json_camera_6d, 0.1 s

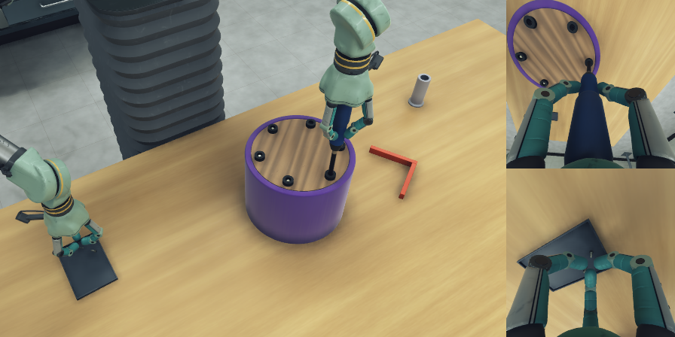R -407 176 1093, 0 65 76, 44 -68 58, 11, tips 0 -14 133, 12 7 133, -11 6 132. L 165 -74 901, -1 68 73, 97 19 -16, 21, tips 0 19 146, 20 -13 147, -11 -6 145. Base. Camera 973, 0 -65 -76
{"right": {"position": [-0.407, 0.176, 1.093], "rotation": [-0.898, -0.336, 0.285, 0.440, -0.682, 0.583], "gripper": 0.011, "thumb": [0.000, -0.014, 0.133], "index": [0.012, 0.007, 0.133], "middle": [-0.011, 0.006, 0.132]}, "left": {"position": [0.165, -0.074, 0.901], "rotation": [0.247, -0.708, 0.662, 0.969, 0.188, -0.161], "gripper": 0.021, "thumb": [0.000, 0.019, 0.146], "index": [0.020, -0.013, 0.147], "middle": [-0.011, -0.006, 0.145]}, "base": [0.000, 0.000, 0.000]}

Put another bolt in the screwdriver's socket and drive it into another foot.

{"right": {"position": [-0.407, 0.176, 1.094], "rotation": [-0.898, -0.336, 0.285, 0.441, -0.683, 0.583], "gripper": 0.011, "thumb": [0.000, -0.014, 0.133], "index": [0.012, 0.007, 0.132], "middle": [-0.012, 0.007, 0.132]}, "left": {"position": [0.167, -0.075, 0.902], "rotation": [0.248, -0.707, 0.663, 0.969, 0.191, -0.160], "gripper": 0.006, "thumb": [0.002, -0.006, 0.132], "index": [-0.011, 0.009, 0.124], "middle": [0.012, 0.005, 0.128]}, "base": [0.000, 0.000, 0.000]}
